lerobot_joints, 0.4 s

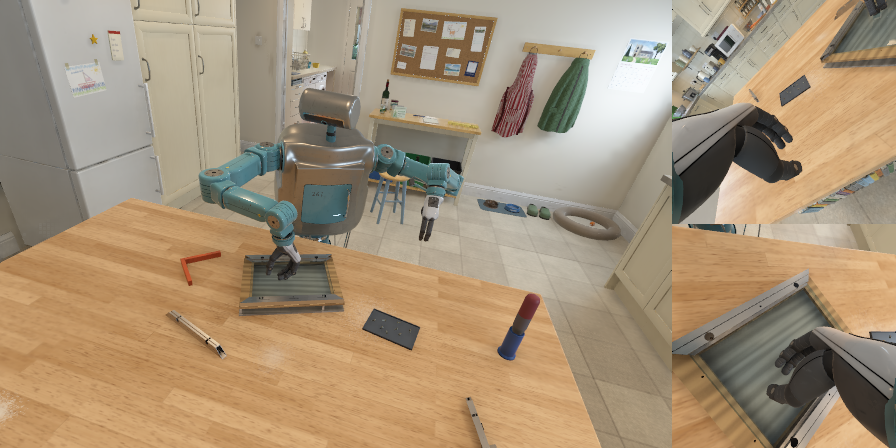R joints 103 41 -87 87 96 -89 -50, 547 -247 824, -1 -50 -87, -13 86 -49, 26, tips 15 25 124, 24 68 125, 7 65 124. L joints 66 67 -32 127 74 -82 26, 499 270 911, 0 1 -100, -91 42 0, 30, tips 16 -24 124, 24 -69 125, 7 -70 125. Torso joints 158. Base. Camera 1419 -347 1501, -83 27 -48, 25 96 10
{"right_j1.pos": 102.7, "right_j2.pos": 41.3, "right_j3.pos": -87.3, "right_j4.pos": 87.3, "right_j5.pos": 96.0, "right_j6.pos": -89.3, "right_j7.pos": -50.4, "right_grip.pos": 27, "right_thumb_x.pos": 15.1, "right_thumb_y.pos": 25.4, "right_thumb_z.pos": 124.0, "right_index_x.pos": 23.7, "right_index_y.pos": 67.8, "right_index_z.pos": 125.2, "right_middle_x.pos": 7.0, "right_middle_y.pos": 65.2, "right_middle_z.pos": 124.5, "left_j1.pos": 66.3, "left_j2.pos": 67.0, "left_j3.pos": -32.3, "left_j4.pos": 127.4, "left_j5.pos": 73.9, "left_j6.pos": -81.5, "left_j7.pos": 25.6, "left_grip.pos": 31, "left_thumb_x.pos": 15.5, "left_thumb_y.pos": -24.4, "left_thumb_z.pos": 124.5, "left_index_x.pos": 23.8, "left_index_y.pos": -69.5, "left_index_z.pos": 125.1, "left_middle_x.pos": 6.7, "left_middle_y.pos": -69.7, "left_middle_z.pos": 124.9, "t1.pos": 158.5, "forward.pos": 0.0, "left.pos": 0.0, "turn_left.pos": 0.0}

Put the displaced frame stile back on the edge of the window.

{"right_j1.pos": 103.6, "right_j2.pos": 41.1, "right_j3.pos": -89.1, "right_j4.pos": 83.1, "right_j5.pos": 92.3, "right_j6.pos": -85.8, "right_j7.pos": -37.5, "right_grip.pos": 30, "right_thumb_x.pos": 15.0, "right_thumb_y.pos": 25.5, "right_thumb_z.pos": 124.5, "right_index_x.pos": 24.1, "right_index_y.pos": 68.0, "right_index_z.pos": 125.7, "right_middle_x.pos": 5.8, "right_middle_y.pos": 70.2, "right_middle_z.pos": 126.0, "left_j1.pos": 66.4, "left_j2.pos": 66.9, "left_j3.pos": -32.3, "left_j4.pos": 127.3, "left_j5.pos": 73.8, "left_j6.pos": -81.5, "left_j7.pos": 25.6, "left_grip.pos": 32, "left_thumb_x.pos": 15.7, "left_thumb_y.pos": -23.8, "left_thumb_z.pos": 124.5, "left_index_x.pos": 23.5, "left_index_y.pos": -69.1, "left_index_z.pos": 124.8, "left_middle_x.pos": 6.7, "left_middle_y.pos": -70.5, "left_middle_z.pos": 125.0, "t1.pos": 158.6, "forward.pos": 0.1, "left.pos": 0.1, "turn_left.pos": 0.0}
